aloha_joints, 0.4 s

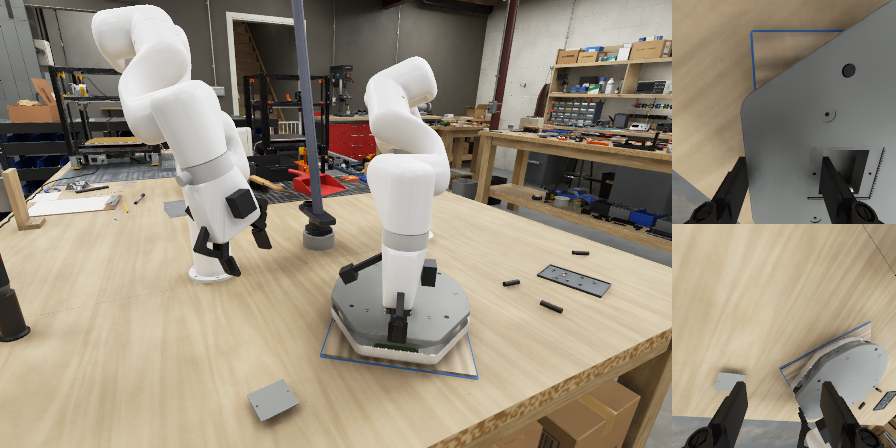R joints 24 -27 -29 148 6 57 145, 391 -304 191, 0 31 -95, -50 82 27, 72. L joints 67 44 -35 87 29 57 -102, 532 -73 75, 0 0 -100, -80 59 -1, 68. Camera 978 -419 456, -84 41 -34, 43 90 2
[1.171, 0.773, -0.615, 1.526, 0.502, 0.997, -1.788, 0.76, 0.427, -0.471, -0.507, 2.577, 0.110, 0.995, 2.525, 0.81]

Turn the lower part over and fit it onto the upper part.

[1.168, 0.776, -0.614, 1.517, 0.499, 1.009, -1.786, 0.66, 0.353, -0.463, -0.348, 2.571, -0.125, 1.010, 2.724, 0.81]
